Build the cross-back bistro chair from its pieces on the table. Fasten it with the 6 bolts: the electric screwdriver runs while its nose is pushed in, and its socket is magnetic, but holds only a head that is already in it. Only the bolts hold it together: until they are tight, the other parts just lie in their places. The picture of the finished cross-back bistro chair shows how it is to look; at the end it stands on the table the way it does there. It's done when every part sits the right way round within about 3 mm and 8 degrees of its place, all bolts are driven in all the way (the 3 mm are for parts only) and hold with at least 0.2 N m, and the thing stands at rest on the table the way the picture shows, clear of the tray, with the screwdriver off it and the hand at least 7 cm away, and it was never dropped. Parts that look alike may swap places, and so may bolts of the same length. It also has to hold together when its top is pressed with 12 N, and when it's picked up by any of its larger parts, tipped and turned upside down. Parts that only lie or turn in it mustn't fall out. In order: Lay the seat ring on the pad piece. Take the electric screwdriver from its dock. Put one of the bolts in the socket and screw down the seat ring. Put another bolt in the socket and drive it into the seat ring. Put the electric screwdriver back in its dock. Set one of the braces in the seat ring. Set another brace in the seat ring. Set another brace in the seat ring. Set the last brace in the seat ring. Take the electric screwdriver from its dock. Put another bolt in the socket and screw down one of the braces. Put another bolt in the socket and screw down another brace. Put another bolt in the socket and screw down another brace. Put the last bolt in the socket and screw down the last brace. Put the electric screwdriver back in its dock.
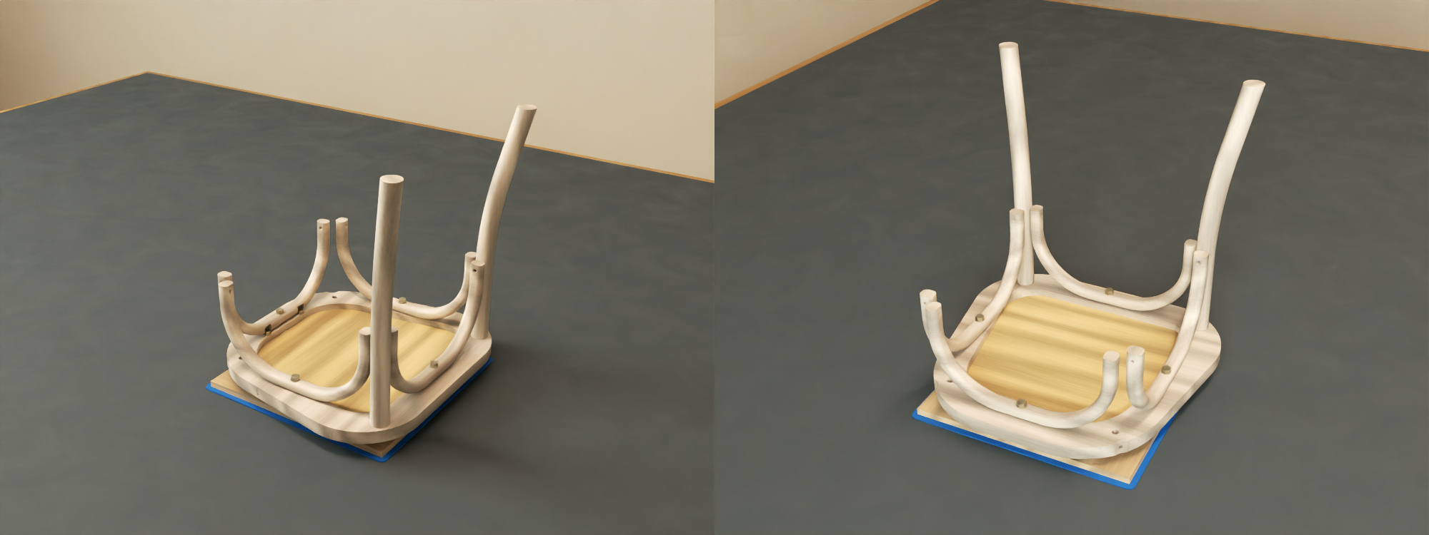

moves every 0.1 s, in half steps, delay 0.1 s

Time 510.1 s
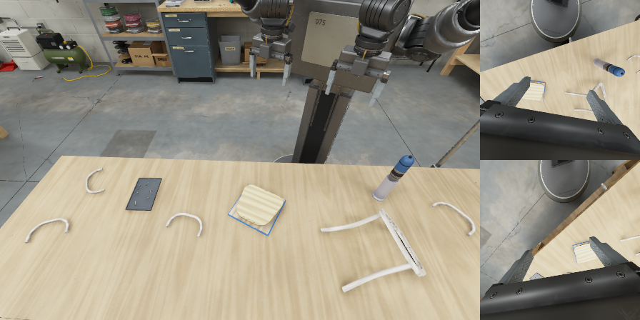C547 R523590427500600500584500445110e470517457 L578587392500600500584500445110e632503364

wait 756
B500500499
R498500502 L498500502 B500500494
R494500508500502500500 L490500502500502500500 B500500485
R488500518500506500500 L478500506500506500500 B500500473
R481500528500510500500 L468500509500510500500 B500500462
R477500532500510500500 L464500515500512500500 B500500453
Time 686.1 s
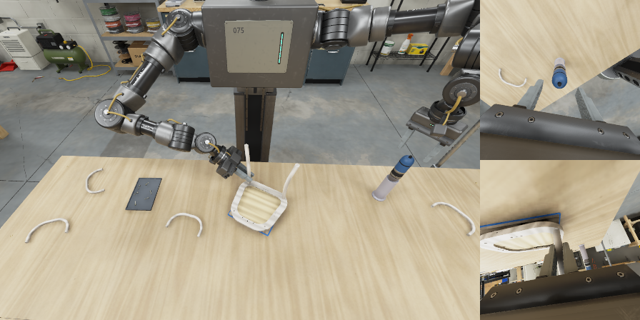C547 R509661378576561477532495595012e394609403 L630620368500600500440500580064e663542417

R506498508
R504500510
R504502508498500500500
R504504508496498502500
R502506508
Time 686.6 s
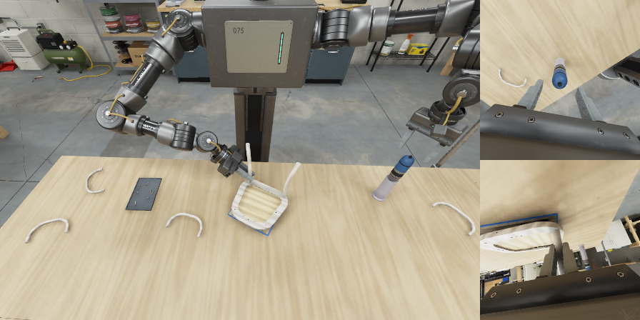C547 R510662379575562476533497594012e395610403 L629620368500600500440500580064e663542417

R502506508496498502500
R502508506
R500508504498500500500
R500510502500500500500
R500508500
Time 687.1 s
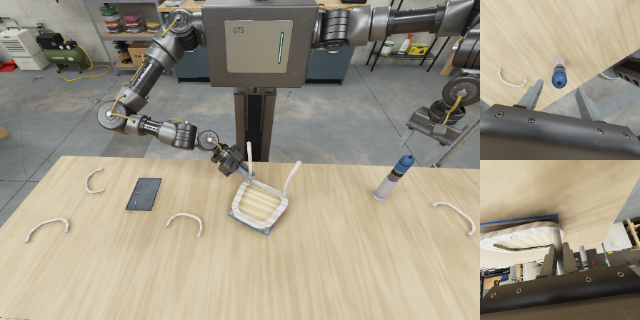C547 R510662379574561474532501595012e395611404 L630620368500600500440500580064e663542417

hold
hold
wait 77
R500506500
R498502498
R498496496
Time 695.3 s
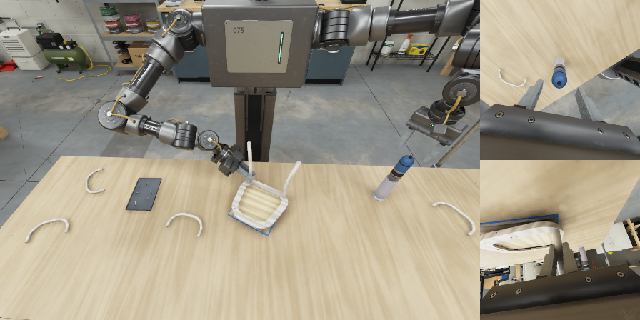C547 R510662379574562474532501595012e395611404 L630620368500600500440500580064e663542417

R496492494502500498500
R494486492502500498500
R494486492502500498500
R494488490502500498500
R494492492502500498500
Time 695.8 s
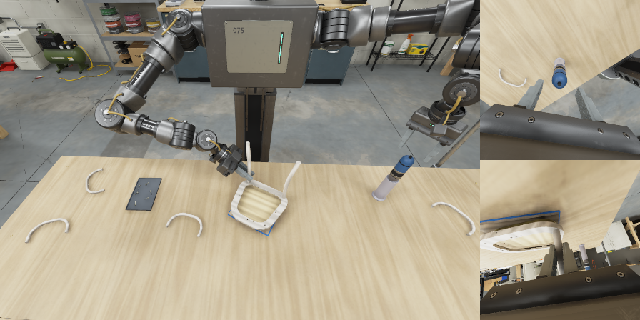C547 R509660377575562476532498595012e394608403 L630620368500600500440500580064e663542417

R494494492502500498500
R496496496
hold
R500498500
hold
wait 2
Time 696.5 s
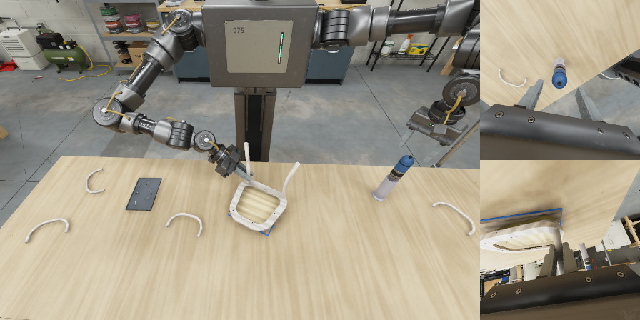C547 R509659376575561476532497595012e394607403 L630620368500600500440500580064e663542417

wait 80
R500502500
R500504500502500498500
R500506500
R498508500502500498500
R500508502
R502506506
